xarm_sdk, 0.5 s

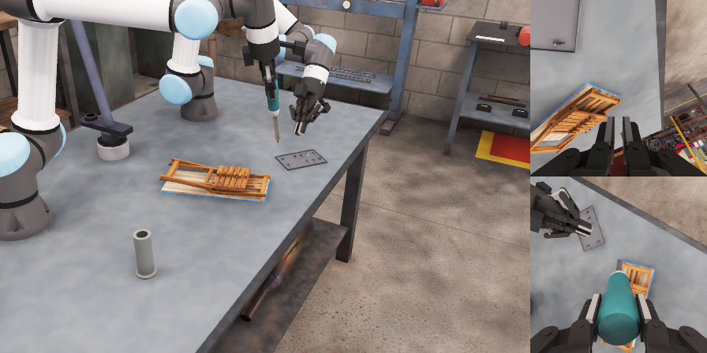R 564 6 342, 1 35 -94, 50 -81 -30, 34. L 578 198 155, 5 -66 -75, 90 -29 31, 8. Camera 1077 -1069 772, -38 78 -51, 89 45 3
right.set_servo_cartesian([564.1, 6.5, 341.8, -162.3, -10.8, 28.3])
right.set_gripper_position(336)
left.set_servo_cartesian([578.3, 197.8, 155.0, 157.2, 35.6, 58.2])
left.set_gripper_position(79)

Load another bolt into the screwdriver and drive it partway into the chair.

right.set_servo_cartesian([497.5, -26.7, 325.2, -171.7, -5.6, 27.0])
right.set_gripper_position(0)
left.set_servo_cartesian([565.2, 229.4, 140.7, 151.7, 8.1, 24.7])
left.set_gripper_position(90)
